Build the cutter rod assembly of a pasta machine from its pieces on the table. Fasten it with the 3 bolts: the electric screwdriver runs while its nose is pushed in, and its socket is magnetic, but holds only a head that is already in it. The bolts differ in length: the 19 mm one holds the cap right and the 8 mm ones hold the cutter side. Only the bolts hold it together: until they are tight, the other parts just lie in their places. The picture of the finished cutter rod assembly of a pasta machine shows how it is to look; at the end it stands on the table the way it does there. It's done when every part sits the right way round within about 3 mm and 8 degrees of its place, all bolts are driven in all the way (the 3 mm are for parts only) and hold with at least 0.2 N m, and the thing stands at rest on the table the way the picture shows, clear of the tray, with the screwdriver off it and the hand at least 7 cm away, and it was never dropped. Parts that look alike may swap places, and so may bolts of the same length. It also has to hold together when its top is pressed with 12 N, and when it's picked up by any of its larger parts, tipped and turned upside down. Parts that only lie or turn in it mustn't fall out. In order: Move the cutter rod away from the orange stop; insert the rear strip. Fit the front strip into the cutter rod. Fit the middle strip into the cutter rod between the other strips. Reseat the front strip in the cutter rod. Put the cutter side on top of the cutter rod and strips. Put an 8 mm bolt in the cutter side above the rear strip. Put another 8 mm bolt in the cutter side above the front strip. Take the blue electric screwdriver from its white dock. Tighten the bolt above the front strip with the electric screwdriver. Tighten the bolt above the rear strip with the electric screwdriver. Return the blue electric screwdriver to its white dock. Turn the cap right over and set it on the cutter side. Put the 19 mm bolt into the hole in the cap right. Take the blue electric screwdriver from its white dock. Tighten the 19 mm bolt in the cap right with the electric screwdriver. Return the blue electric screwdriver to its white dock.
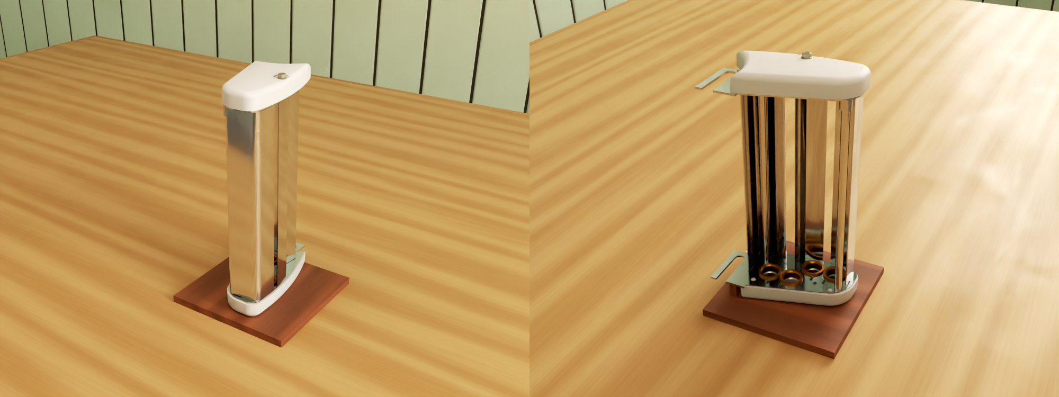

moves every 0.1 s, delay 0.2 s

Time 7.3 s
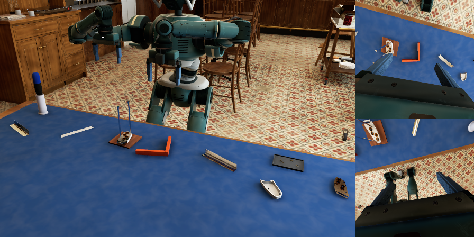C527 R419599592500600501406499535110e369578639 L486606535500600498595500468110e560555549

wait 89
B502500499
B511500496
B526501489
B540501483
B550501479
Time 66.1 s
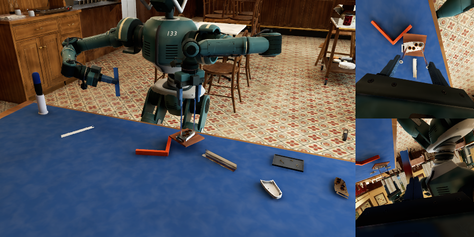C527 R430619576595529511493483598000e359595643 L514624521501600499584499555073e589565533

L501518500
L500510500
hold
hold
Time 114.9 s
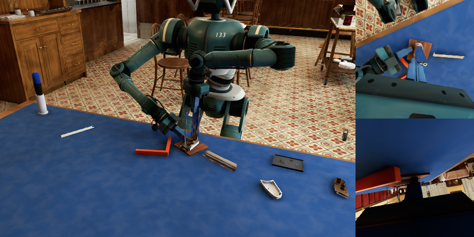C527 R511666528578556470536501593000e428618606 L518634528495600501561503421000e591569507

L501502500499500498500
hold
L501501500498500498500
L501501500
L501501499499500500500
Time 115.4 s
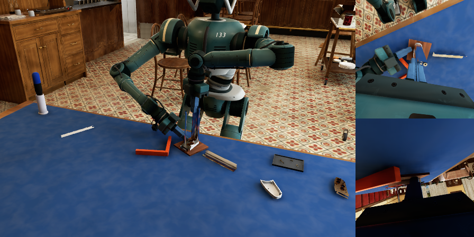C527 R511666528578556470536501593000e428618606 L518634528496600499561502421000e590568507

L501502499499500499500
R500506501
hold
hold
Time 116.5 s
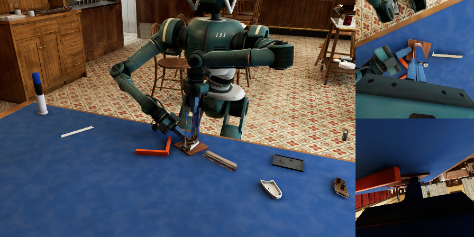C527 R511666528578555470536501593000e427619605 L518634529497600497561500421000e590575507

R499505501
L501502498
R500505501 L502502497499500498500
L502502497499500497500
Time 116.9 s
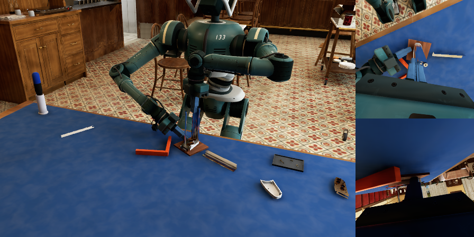C527 R511666528578556470536501593000e427619605 L518634528497600498561500421000e591579507

R500506501
hold
R500505501
hold
R500506501
hold
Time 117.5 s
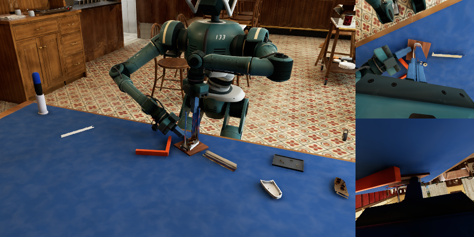C527 R511666528578556470536501593000e427619605 L518634528497600498561500421000e590579507

R500505501 Le498503500
hold
hold
hold
hold
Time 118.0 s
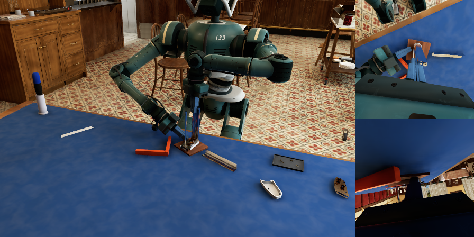C527 R511666528577556470536501593000e427619605 L518634528497600498561500421000e591580507

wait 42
L502502499
L501502501498500499500
L500502502
L499502502499501500500
hold
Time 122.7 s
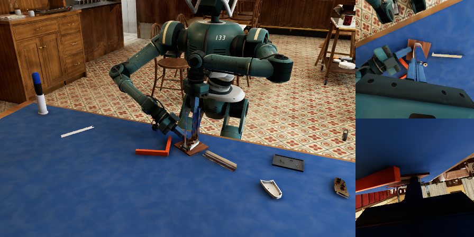C527 R511666528578556470536501593000e427619605 L518634528497600497561500421000e590580507

L500501500
hold
hold
hold
hold
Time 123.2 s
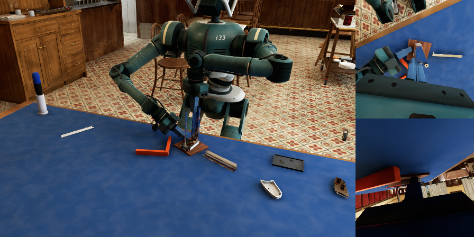C527 R511666528578556470536501593000e427619605 L518634529497600497560499420000e590580507

hold
Le499506500
hold
hold
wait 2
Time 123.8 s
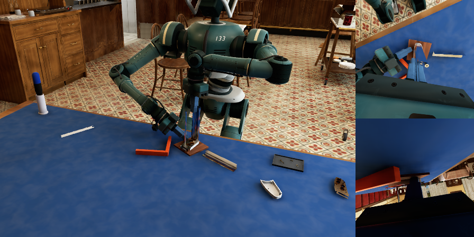C527 R511666528577556470536501593000e427620605 L518634529497600497560499420000e590581507

R499506501
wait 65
L499501499
L499501499501499500514
R500505501 L499501499501499500510
hold
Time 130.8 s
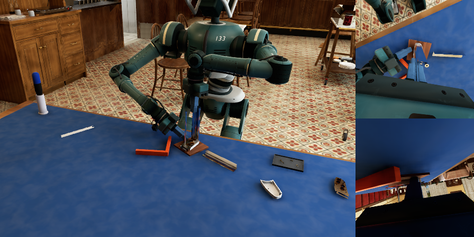C527 R511666528578556470536501593000e427620605 L518634529497600497561500420000e590582507

R500503501
R500501502
R500500501
R500498500
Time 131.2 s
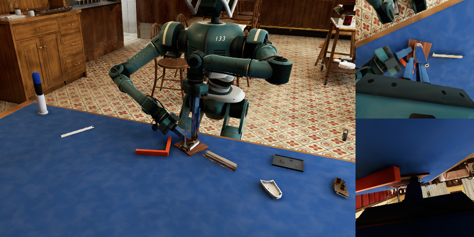C527 R511666529577556470536500593000e427620605 L517635529497600498561500421010e590582507

R500496500
R500494500 L500499500
R500493500 L500495500
R499492500 L500490500
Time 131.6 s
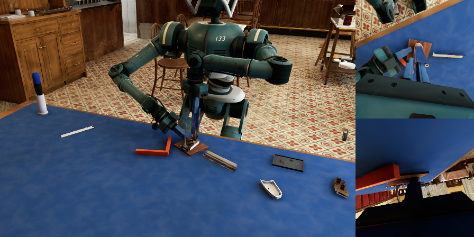C527 R511664529577557471536500593000e426619605 L517634529497600498561500421010e590582507

R494489502 L500488500
R488485505 L500488501
R482479508503501499500 L500487501
R479474510508503498520 L500486500
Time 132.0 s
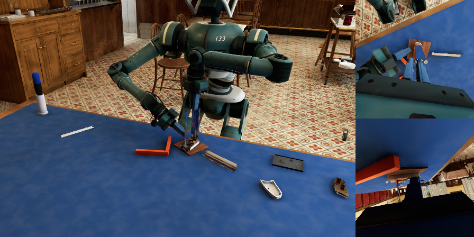C527 R509659530577557471536500593000e424616607 L517630529497600498561500421010e590579507

R482472512517506497500 L500481499
R486471513525509496500 L501475498500498500500
R491473512528510498500 L505470492500490500500
R495475512528511500500 L512471485501481500540
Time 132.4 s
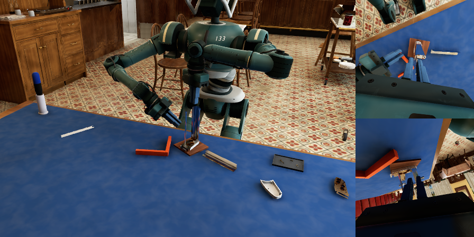C527 R501648534577560477543478587019e419608610 L518621528497600497562500421010e590575507

R498478511528512502500 L519488476502475500540
R499479510527514503500 L523508470502471500540
R501480509526515505500 L524519469501469500540
R501481509525516507500e500474486 L523521471501469500537
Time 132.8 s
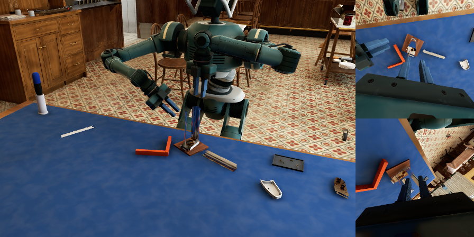C527 R499638539572568489559448562020e417599607 L525616519497600499585502447033e599573508

R501482508524517509500 L521521473501470500500
R501483508522518510500 L520519475501470499500
R501483508520519512500 L519519475500470499500e519505504
R501483508519520513500 L519519474500469499500
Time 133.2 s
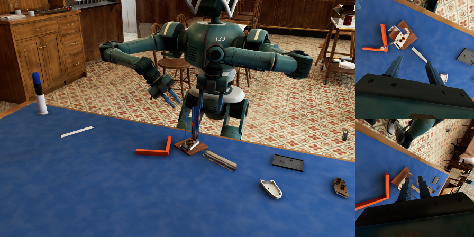C527 R499631543561579498577441524020e418588601 L534625508499600500600501490069e609578509

R501483507517522513500 L520521474500469499500
R500483507515523514500 L519523475500470500500
R499483507513523515500 L517529478500471500500
R500483507512524515500 L515533482500472499500
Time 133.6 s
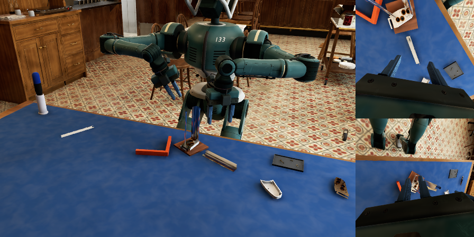C527 R499623547544590502589457484020e420577596 L542634497500600500593500536070e617581511

R500482507509525515500 L510536489500476499500
R500481507507525515500e512466492 L505534495499480499500
R500480507505525515500 L502529499499486499500
R500480507504525514500 L500522500500491500500
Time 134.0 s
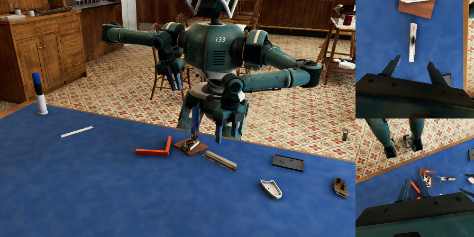C527 R499615550523597502583481447020e425564591 L546648491501600500574499567070e619587512

R500481507502522512500 L500512500
R500481506500519511500 L500504500
R501484506500515509500 L500500500499500500500
R501487505500512507500
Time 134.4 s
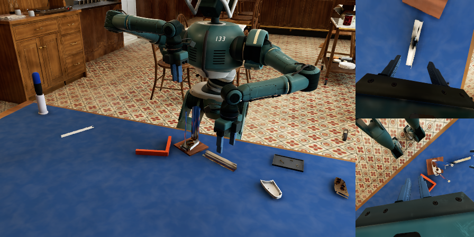C527 R499606553505600499563496422020e431551590 L546655491502600500568499573070e619589512

R500492502
R500497501500502501500
hold
hold
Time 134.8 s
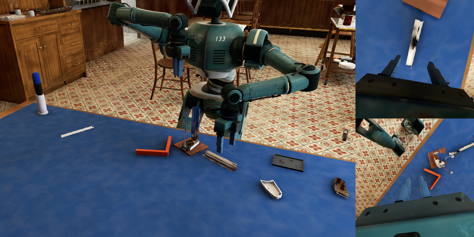C527 R499602555499600499554500416020e434546590 L546655491502600499568499573070e619589512

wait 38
L499503500501500499460
L498513499504500496460
L497523499507500494460
L499527500506501495463
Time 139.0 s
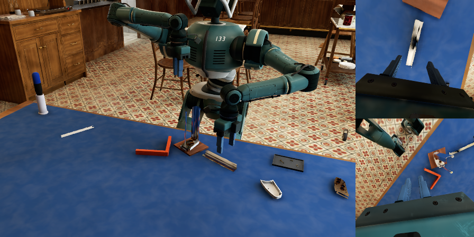C527 R499602555499600499554500416020e434546590 L546657491504600502568496573057e616590511

L501525501503501497500
L502521502
L501516501500500500470
L500509501
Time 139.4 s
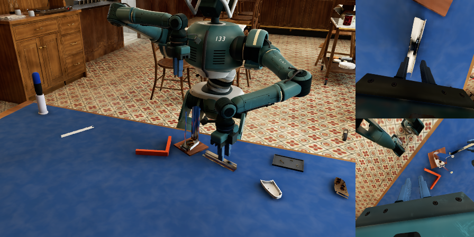C527 R499602555499600499554500416020e434546590 L546667491509599508568488572021e612595510

hold
hold
hold
hold
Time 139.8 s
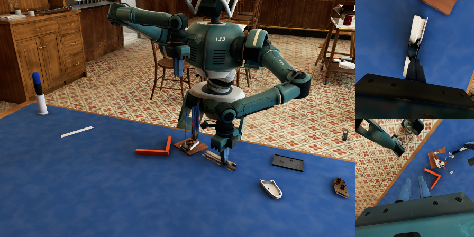C527 R499602555499600499554500416020e434546590 L546670491509599508568488572000e612596511

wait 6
R500497500 L500497500
R500490500e500488501 L500490500e499488500
R500482500e500479500 L500482500e499479500
R500477500e499475499 L500476500e499475500
R500477500e499475499 L500476500e499475500
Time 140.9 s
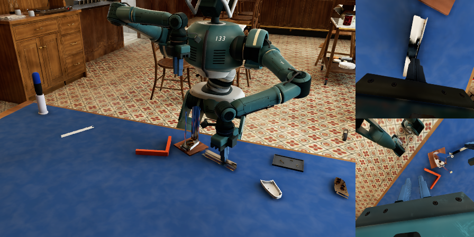C527 R499599555499600499554500416020e434542590 L546666491509599508568488572000e612591510

R500479500e499477500 L500478500e499477500
R500485500 L500485500
R500493500
hold
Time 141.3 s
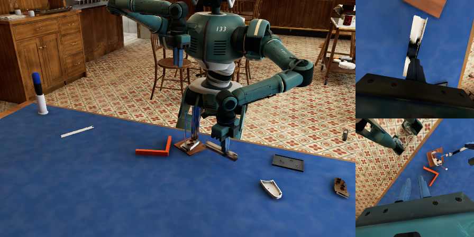C527 R499589555499600499554500416020e434533590 L546656491509599507568488572000e611582510

hold
hold
hold
hold
hold
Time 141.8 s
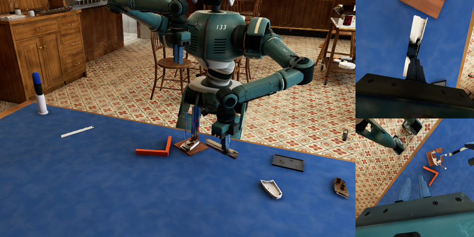C527 R499588555499600499554500416020e434533590 L546656491509599508568488572000e612582510

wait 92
R502501499500501500500 L500497500
R513503497500504498500 L500485500
R526506493500508497500 L500471500500500501500
R536509491501513495500 L499460500501499506500
R540512490502517494500 L498454501502499511500
R539516491502519493500 L497452504503499516500
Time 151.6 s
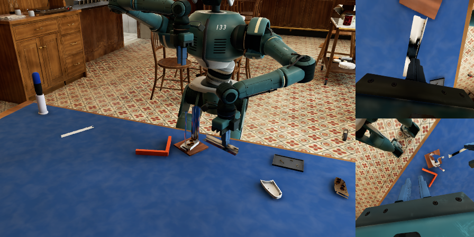C527 R507590553502600499547498412020e440532584 L546647491507599508568489572000e615578511

R535519492502519494500 L498455510505499520500
R527523494502516494500 L503468523507497523500
R517524497502512496500 L508484536508495524500
R509522500501509497500 L510500542509493525500
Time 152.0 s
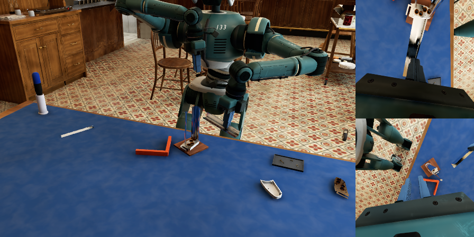C527 R523598549511599501521498402020e448534576 L545627495481597512568504574000e629575516

R505518500501506498500 L510510542510492526500
R502510500 L508514541511490526500
L504515541512488525500
L497514541513487524500
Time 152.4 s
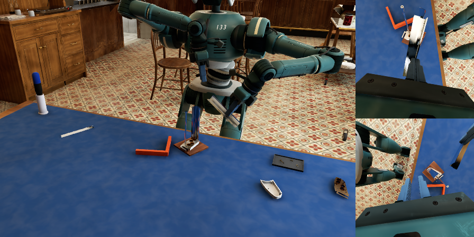C527 R527606549515599501509500400020e449537573 L548627512446582520555517582000e651577534

L492513538513486523500
L488512530511486519500
R500500500 L486510523509488514500
L484509521508489512500
